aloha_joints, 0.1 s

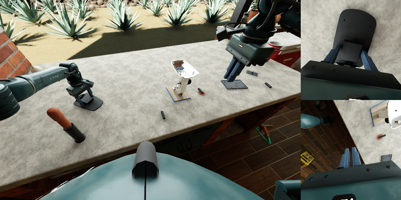R joints 98 59 -76 104 -81 108 -46, 432 -290 288, 0 0 -100, 100 5 0, 9. L joints 78 35 -96 43 -88 74 -109, 597 371 21, 0 1 -100, -89 46 1, 66. Torso joints 355. Base. Camera 109 -2 523, 68 -2 -73, -3 -100 0
[1.359, 0.614, -1.679, 0.757, -1.535, 1.290, -1.899, 0.60, 1.703, 1.027, -1.334, 1.812, -1.410, 1.890, -0.800, 0.08, 0.355, 0.000, 0.000, 0.000]

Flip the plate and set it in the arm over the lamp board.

[1.359, 0.614, -1.678, 0.757, -1.536, 1.290, -1.899, 0.24, 1.703, 1.027, -1.334, 1.812, -1.410, 1.890, -0.800, 0.08, 0.355, 0.000, 0.000, 0.000]
